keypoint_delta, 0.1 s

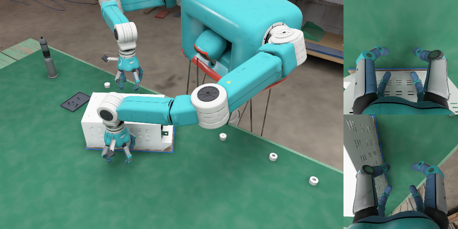R -166 726 1016, -1 100 -4, 77 3 64, 63, tips 0 -38 123, 38 0 123, 0 38 123, -39 0 123. L -175 799 714, 0 100 6, -75 4 -66, 71, tips 0 42 123, 41 0 123, 0 -43 123, -42 0 123. Base. Camera 848, 0 66 75, 100 0 0

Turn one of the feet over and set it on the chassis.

R476504524506502513499500494t500505500i495500500m500495500r505500500 L500500500497500497503500503t500500500i500500500m500500500r500500500 B500500500
